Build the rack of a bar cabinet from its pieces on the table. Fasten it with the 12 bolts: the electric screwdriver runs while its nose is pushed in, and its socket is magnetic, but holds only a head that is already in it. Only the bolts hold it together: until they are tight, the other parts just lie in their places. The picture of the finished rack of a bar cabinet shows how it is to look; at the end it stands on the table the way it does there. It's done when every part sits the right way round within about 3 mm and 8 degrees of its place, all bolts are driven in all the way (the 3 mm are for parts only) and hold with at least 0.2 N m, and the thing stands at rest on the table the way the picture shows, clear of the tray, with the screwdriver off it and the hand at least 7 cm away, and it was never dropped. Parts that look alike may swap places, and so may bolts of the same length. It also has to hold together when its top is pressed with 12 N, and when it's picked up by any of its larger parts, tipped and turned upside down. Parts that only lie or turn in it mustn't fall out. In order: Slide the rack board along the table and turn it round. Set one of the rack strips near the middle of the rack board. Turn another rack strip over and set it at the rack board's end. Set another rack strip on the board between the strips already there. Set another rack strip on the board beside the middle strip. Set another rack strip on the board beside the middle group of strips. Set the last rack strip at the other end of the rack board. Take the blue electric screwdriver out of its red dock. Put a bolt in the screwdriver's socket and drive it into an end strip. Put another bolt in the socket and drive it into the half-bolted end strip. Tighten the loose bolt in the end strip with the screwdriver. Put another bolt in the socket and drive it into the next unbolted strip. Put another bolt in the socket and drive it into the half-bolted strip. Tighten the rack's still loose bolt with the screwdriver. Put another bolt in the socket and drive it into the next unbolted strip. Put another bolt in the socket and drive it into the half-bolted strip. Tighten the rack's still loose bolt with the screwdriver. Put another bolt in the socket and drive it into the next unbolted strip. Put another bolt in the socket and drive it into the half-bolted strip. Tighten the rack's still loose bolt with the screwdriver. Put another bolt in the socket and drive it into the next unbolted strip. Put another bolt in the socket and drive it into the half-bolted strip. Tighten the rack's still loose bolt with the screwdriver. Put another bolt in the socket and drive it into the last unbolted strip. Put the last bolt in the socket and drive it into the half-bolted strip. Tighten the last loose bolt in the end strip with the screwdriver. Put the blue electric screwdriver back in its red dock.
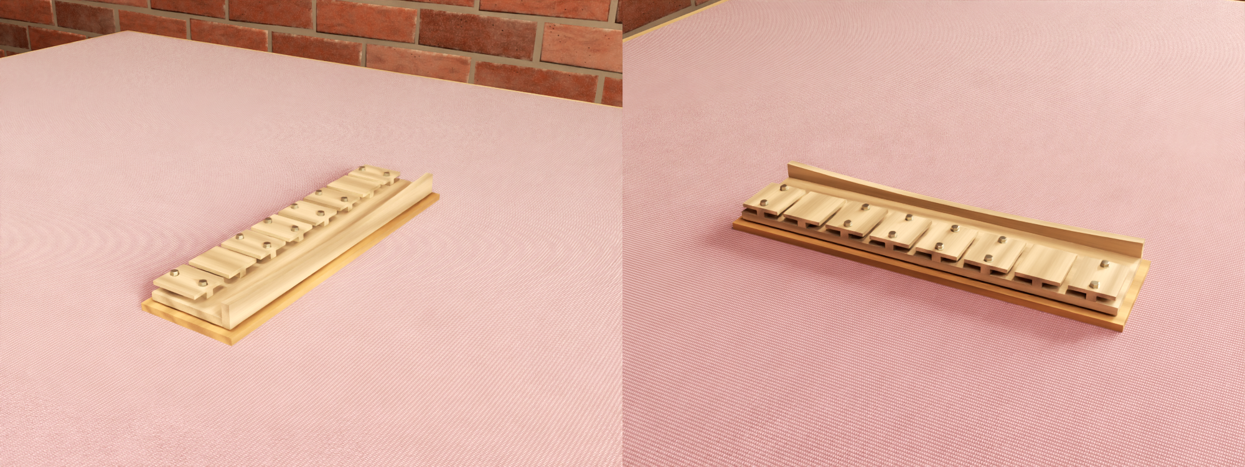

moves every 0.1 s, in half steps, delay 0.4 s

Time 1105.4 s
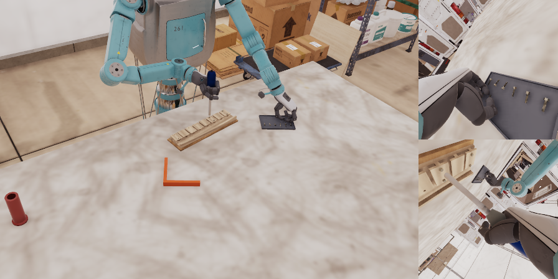C540 R522721585527504404596502527000t537563603i519534573m506533572e423704592 L602764607500600500409500542003t518466606i518440608m506456574e569714690

Lt500498500
Lt500501500i500499500
Lt500499499i500501499m500500499
Lt500498498i500503498m500500497
hold
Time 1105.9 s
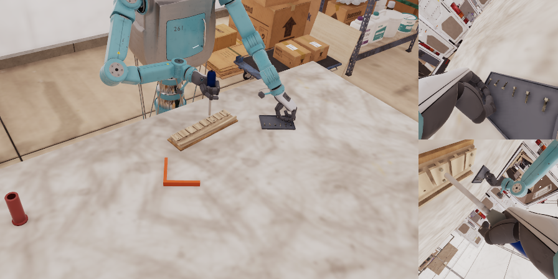C540 R522721585527504404596502527000t537563603i519534573m506533572e423704592 L602764607500600500409500542000t518461606i519448608m506456574e569714690

Rm499511485 Lm500500497
Lm500500497
Lm500500497
Rm500511485 Lm500500497
Lm500500497
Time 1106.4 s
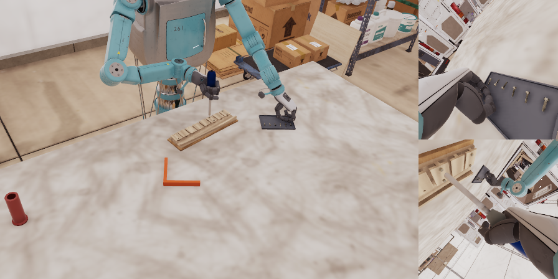C540 R522721585527504404596502527000t537563603i519534573m505533572e423704592 L602764607500600500409500542000t518461606i519448607m507456571e569714690

L500500500t500499500i500502500m500500497
L500498500m500500499
L500496500
L499490502m500500501
Rm501511485 L499484502m500500502
L500484500
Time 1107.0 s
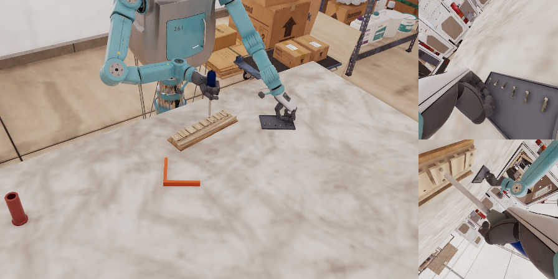C540 R522721585527504404596502527000t537563603i519534573m505533572e423704592 L602764607500600500409500542000t518461606i519448607m507456566e569714690

L501486498m500500502
Ri503512482 Li500501499
L500496500
Lm500500501
hold
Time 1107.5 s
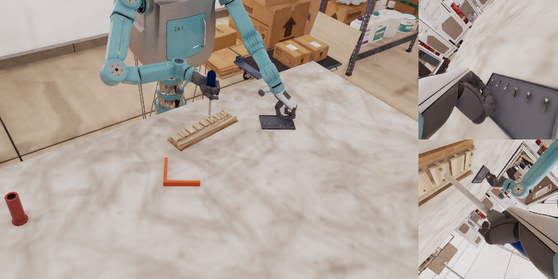C540 R522721585527504404596502527000t537563603i519534573m506533572e423704592 L602762607500600500409500542000t518461606i519448608m507456568e569714691

hold
hold
Rm500511485 Lt500499500
hold
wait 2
Ri502512482
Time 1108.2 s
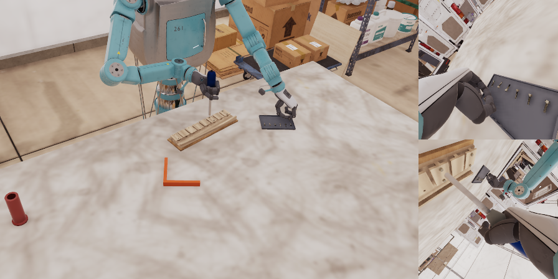C540 R522721585527504404596502527000t537563603i520534573m506533572e423704592 L602761607500600500409500542000t518461606i519448608m507456569e570714691

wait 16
Rm499511485
hold
hold
Rm500511485
hold
hold
hold
hold
hold
hold
Rm501511485 L500500500500498500500
L494496506497494498500
L488490514492486493500
R499498502 L479488530490472492500
L471488541489460491500
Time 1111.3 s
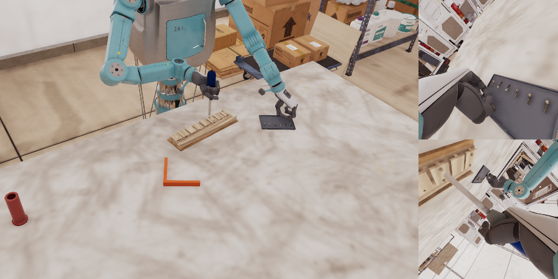C540 R522721585527504404596502527000t537563603i519534573m505533572e423704592 L602761607500600500409500542000t518461606i519448608m507456569e570714691

L463494550493448496500e466524511
L462502557499438502500
L465512551505440507500
R500500500503500499500 L471518541508448511500
L480522528508464511500
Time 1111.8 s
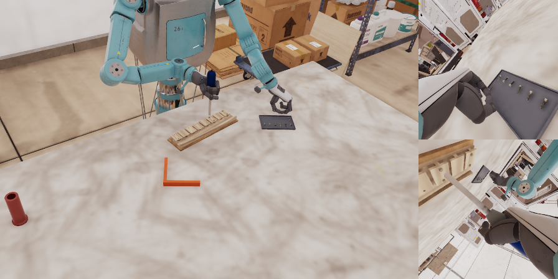C540 R522721585527504404596502527000t537563603i519534573m506533572e423704592 L597758614506600493402508519000t518461606i519448608m507456569e566718695

L489522517507478508500
Rm500511485 L496520507
L499516502
L498510499502500501500
hold
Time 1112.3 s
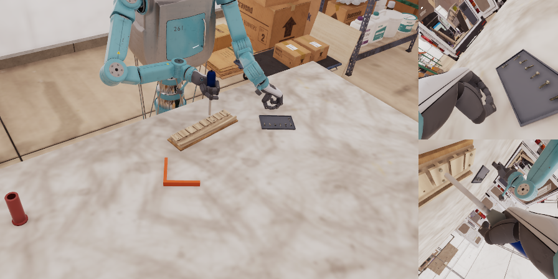C540 R522721585527505404596501527000t537563603i519534573m506533572e422704592 L590762624501600499403500476000t518461606i519448608m507456569e557721692

L501500498
hold
hold
hold
hold
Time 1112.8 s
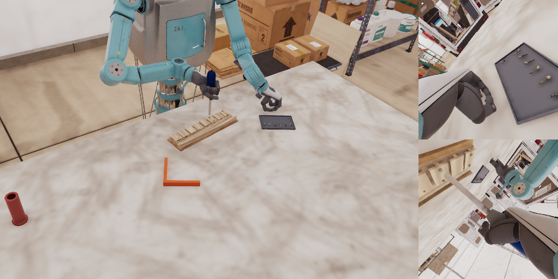C540 R522721585527505404596501527000t537563603i519534573m506533572e422704592 L589765625499600501404500473000t518461606i519448608m507456569e555721691

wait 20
Rm499511485
hold
hold
hold
hold
Rm500511486
hold
hold
Rm501511485
hold
hold
hold
hold
hold
Lt500499500i500501500
Lt500501500i500499500
Lt500502500i500498500
Lt500503500i500497500
Rm500511485 Lt500503500i499495500m500500502
Lt500501500
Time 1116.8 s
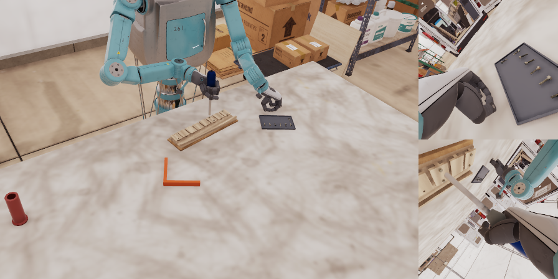C540 R522721585527505404596501527000t537563603i519534573m506533572e422704592 L589765625499600500404500473000t518461606i519448608m507456569e555721691

Lm500500502
Lm499500502
Lm499500502
Lm500500502
Lm500500502
